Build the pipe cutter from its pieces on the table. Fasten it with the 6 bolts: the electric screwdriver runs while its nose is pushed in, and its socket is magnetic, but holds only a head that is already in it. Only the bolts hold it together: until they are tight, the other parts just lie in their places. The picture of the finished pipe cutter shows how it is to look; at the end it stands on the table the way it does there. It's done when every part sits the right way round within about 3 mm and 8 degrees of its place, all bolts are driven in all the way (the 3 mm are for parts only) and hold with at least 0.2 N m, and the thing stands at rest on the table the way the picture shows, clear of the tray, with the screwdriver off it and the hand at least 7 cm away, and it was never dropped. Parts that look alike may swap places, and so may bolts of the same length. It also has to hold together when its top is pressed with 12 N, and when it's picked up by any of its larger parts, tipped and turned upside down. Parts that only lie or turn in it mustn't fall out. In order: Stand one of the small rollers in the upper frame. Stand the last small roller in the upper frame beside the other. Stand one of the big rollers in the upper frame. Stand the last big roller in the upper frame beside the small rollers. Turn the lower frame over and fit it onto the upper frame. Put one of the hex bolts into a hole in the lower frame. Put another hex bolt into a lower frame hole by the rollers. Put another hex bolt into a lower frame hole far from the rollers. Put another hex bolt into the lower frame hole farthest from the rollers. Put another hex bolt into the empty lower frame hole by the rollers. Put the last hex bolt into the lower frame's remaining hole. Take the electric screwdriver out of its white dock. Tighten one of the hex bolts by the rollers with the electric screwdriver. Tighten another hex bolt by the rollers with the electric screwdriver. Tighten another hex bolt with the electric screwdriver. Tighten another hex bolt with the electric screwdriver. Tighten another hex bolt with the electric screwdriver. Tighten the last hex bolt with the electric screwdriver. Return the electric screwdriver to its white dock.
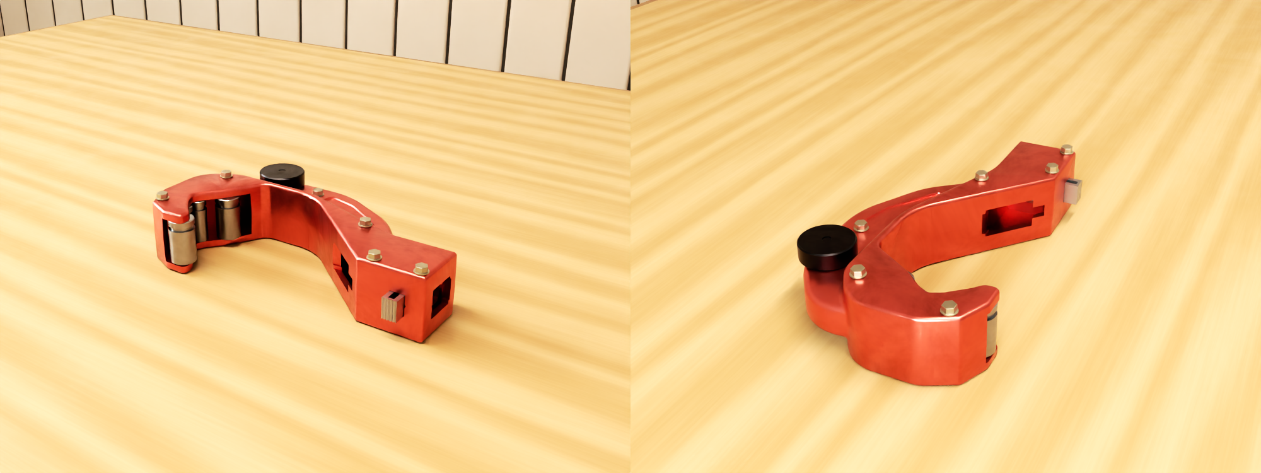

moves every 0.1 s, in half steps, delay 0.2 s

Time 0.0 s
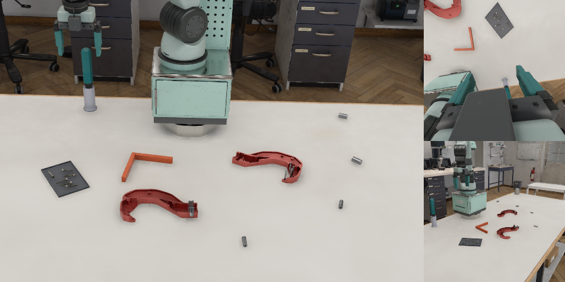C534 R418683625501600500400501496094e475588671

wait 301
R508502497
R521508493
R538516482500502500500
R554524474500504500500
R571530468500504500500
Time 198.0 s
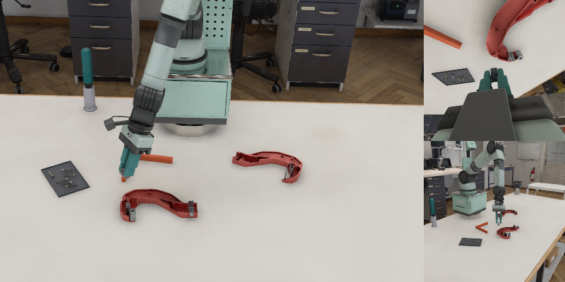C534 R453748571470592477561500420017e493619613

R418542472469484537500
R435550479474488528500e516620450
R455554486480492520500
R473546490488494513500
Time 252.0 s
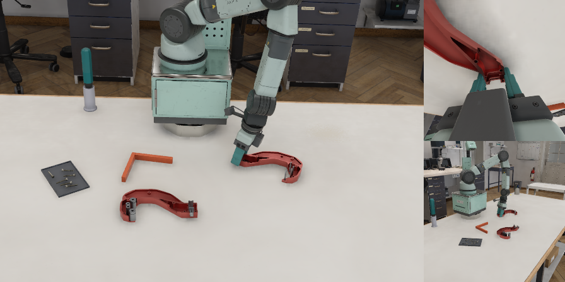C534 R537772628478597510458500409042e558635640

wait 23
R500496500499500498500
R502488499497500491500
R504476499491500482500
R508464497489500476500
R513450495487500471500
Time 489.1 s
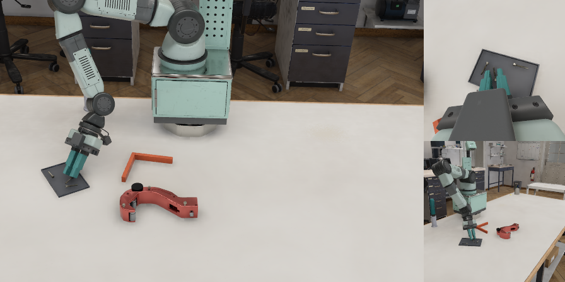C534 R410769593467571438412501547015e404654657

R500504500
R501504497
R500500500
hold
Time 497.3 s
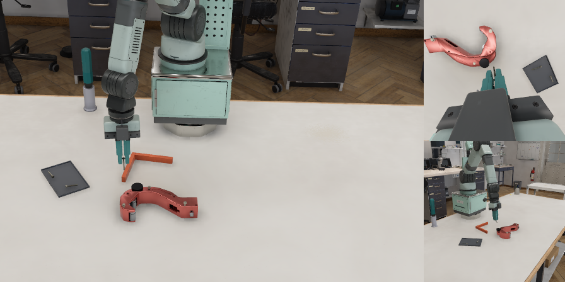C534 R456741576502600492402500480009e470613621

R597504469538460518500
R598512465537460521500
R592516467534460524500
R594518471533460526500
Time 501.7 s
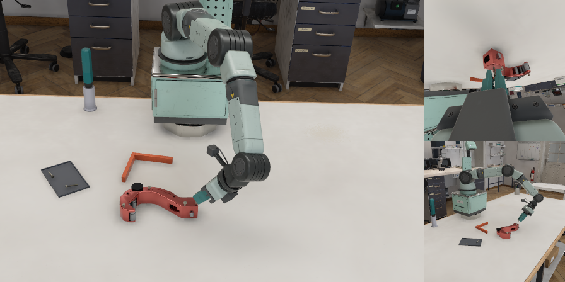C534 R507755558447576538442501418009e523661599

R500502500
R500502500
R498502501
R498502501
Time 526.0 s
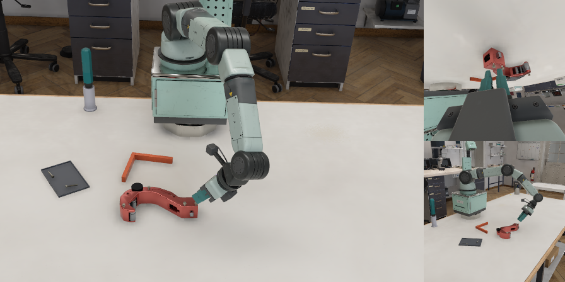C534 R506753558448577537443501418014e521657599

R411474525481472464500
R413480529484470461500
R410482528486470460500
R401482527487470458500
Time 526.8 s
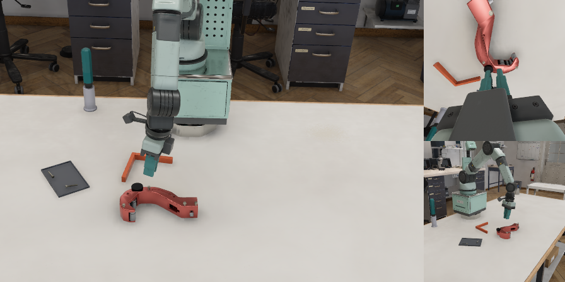C534 R470742568488599503480501402014e478618614

R406512529500470458500
R407518531502470457500
R405524532503470456500
R412528527506470457500e397600526
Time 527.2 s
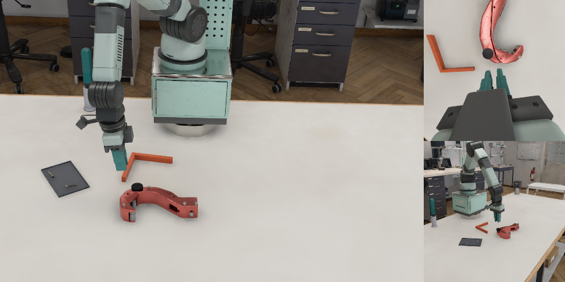C534 R453743573514599501500501400014e446622624

R413532525509472461500
R411536525512472462500
R418538525511472464500
R429544521511476471500
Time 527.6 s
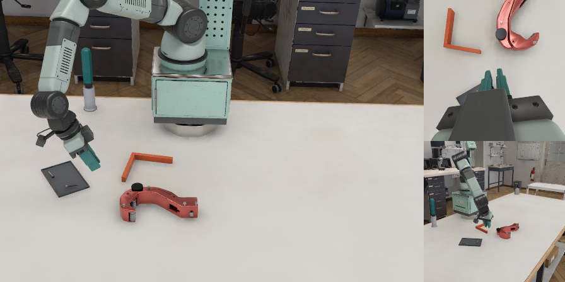C534 R431749580547588512525500403014e422643631

R447548517511482477500
R465548510510488486500
R481542505506492494500
R492534501
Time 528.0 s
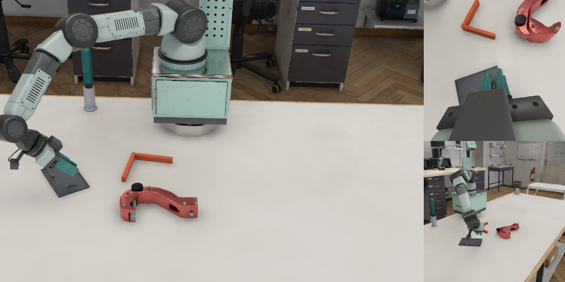C534 R416758585562573527541499409014e416672627

R498522501
R500508500500500500500
R499502498
hold
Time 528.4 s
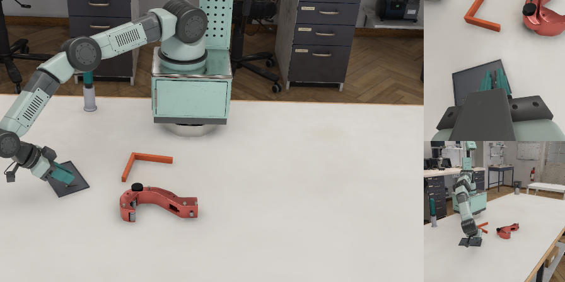C534 R413765585564570531544500410014e418684625

hold
hold
hold
hold
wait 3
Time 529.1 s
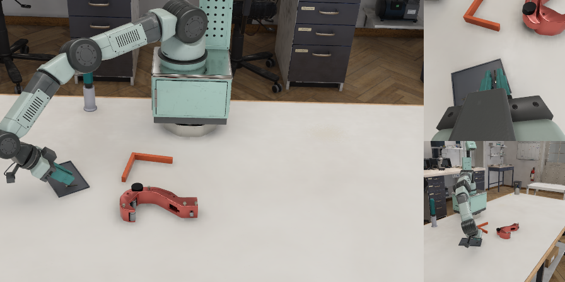C534 R413765585564570531544500410014e418685624

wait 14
R497502499
R497506499
R497510499
R498512501
R498512501
R500512500
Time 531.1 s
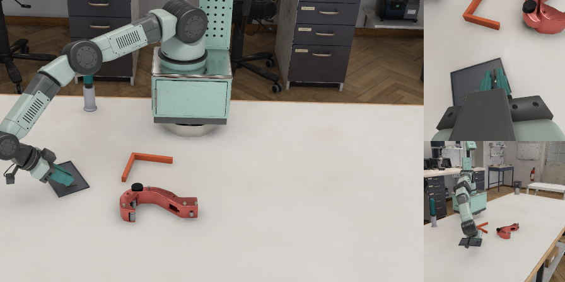C534 R412766585564570531544500410014e419687624

R500512500
R499510498
R499508498
R500506500
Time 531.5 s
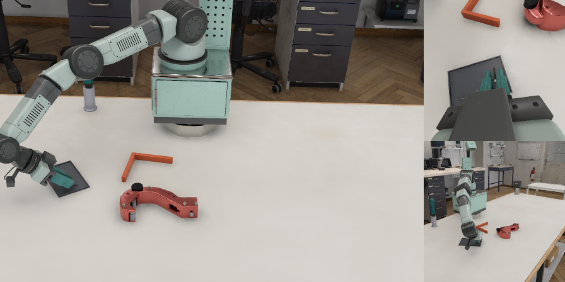C534 R412768585564570531544500410014e420690624

hold
R500502500
R500504500
hold
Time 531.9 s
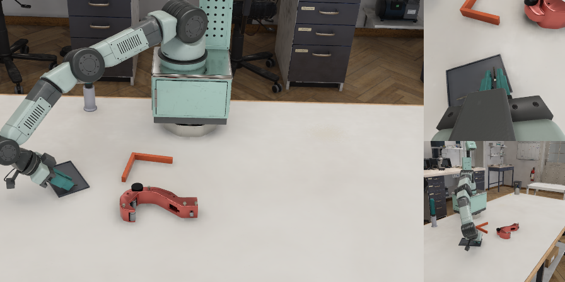C534 R412770585564570531544500410014e420692623

R500500500
hold
hold
hold
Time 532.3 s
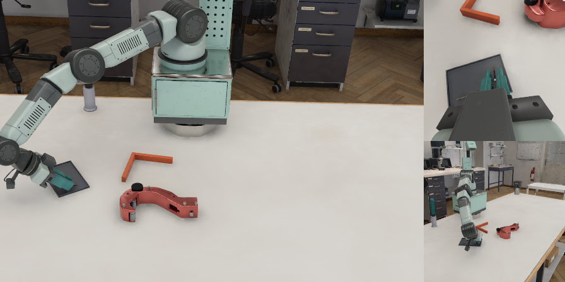C534 R412770585564570531544500410014e420692623

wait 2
R498500501500500500495
hold
R500500500500500500495
R502500499500500500497
hold
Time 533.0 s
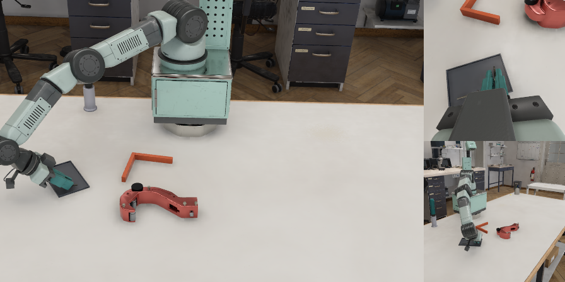C534 R412770585564570531544500410009e420692623

hold
hold
R500500500500500500497
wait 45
R500496500
R498486501
R498472501
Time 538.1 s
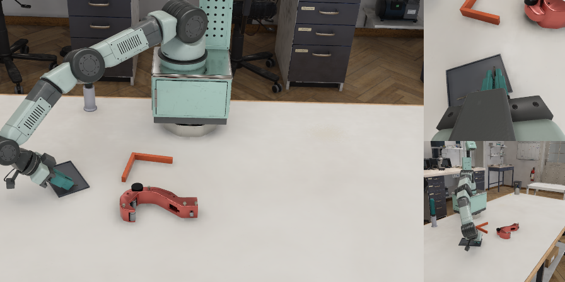C534 R412770585564570531544500410009e420692623

R502458499
R504450492498502505500
R509448478492508513500
R521450458488514526500
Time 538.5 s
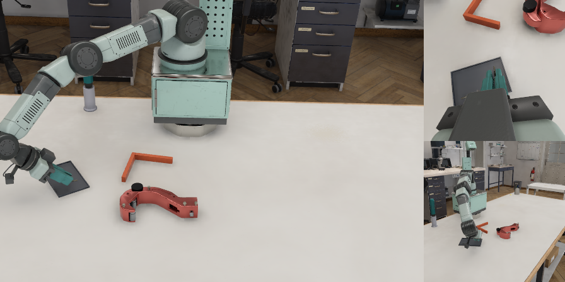C534 R412764585564570531544500410009e419686624

R533462439484520538500
R540474428483524547500
R546480428484526550500
R549482436485526552500
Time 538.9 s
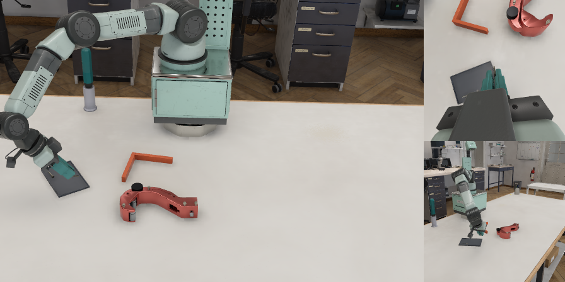C534 R415755578555580522538500407009e418663626

R548488451487526553500
R552490462490526555500
R556490478494526553500
R558486490497524550500
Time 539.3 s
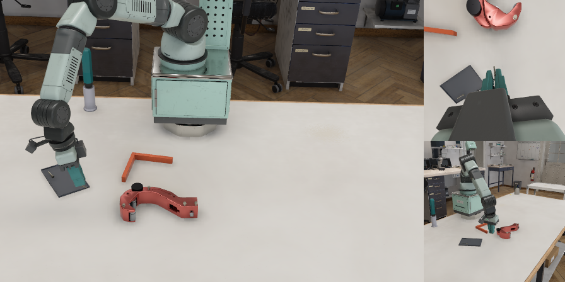C534 R427751563518598504516501401009e434640620

R555486499499522545500
R551488505499518539500
R537492508500514530500
R531494510502512525500
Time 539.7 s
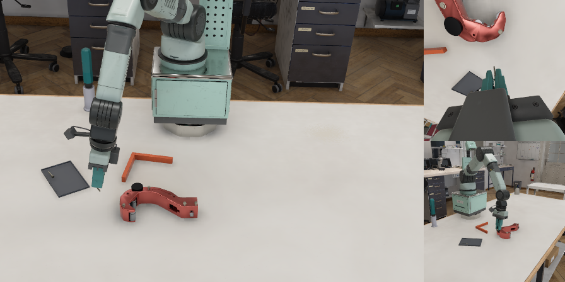C534 R439749560481598501498501400009e465628610

R533496514502512525500
R538498518503512526500
R548502521505516532500
R552508522507518536500
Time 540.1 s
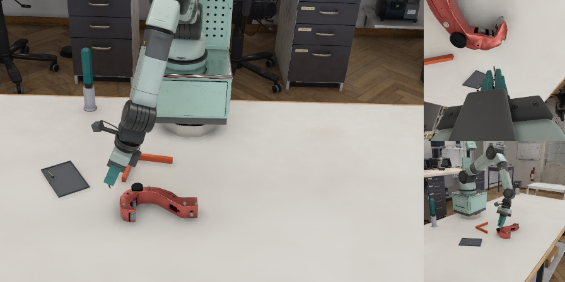C534 R447747563462592505488500401009e486628606

R545520518507514531500
R530528513506510521500
R515528507504506511500
R507522502
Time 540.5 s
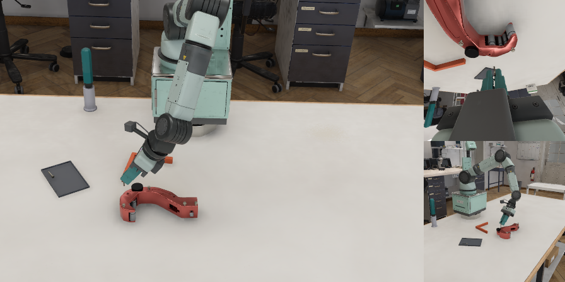C534 R457749567442580514477500403009e509636604

hold
hold
hold
hold
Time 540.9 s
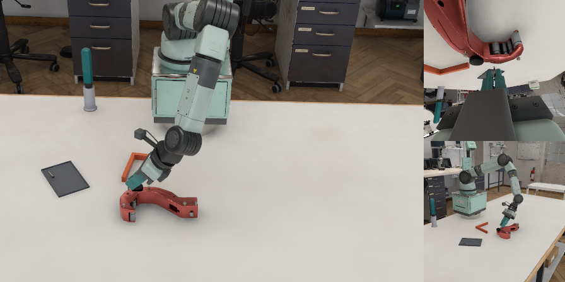C534 R459754568438577517474500403009e513642602

R500500500
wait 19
R499502498
R499502496
R497504497
R497504497
R499506498
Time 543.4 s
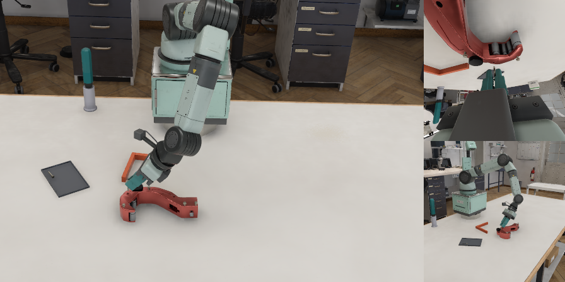C534 R459754567439577517474500403009e512642602

R500506500
R501504502
hold
R500502500
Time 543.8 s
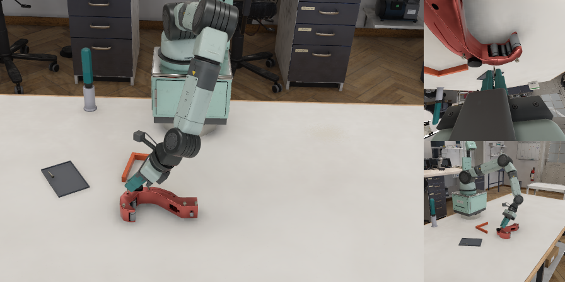C534 R458755567439577517474500403009e512643601

hold
R500502500
hold
hold
hold
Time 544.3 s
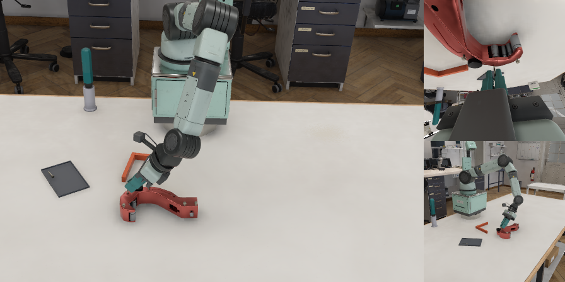C534 R458756567439577517474500403009e512644601

hold
R500502500
hold
R500502500
R501502502
hold
R498502501
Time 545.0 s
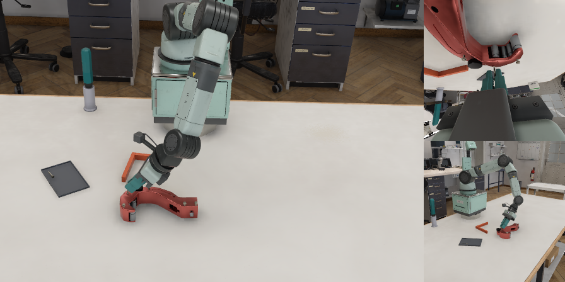C534 R458756567439577517474500403009e512644601

R497504499
R499506498
R500500500
hold
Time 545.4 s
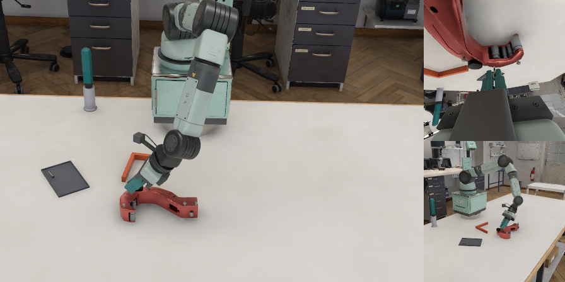C534 R458757567438577517474500403009e512644601

hold
hold
hold
hold
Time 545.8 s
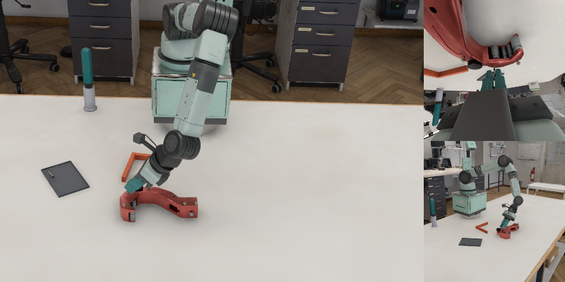C534 R458757567438577517474500403009e512644601

hold
hold
hold
hold
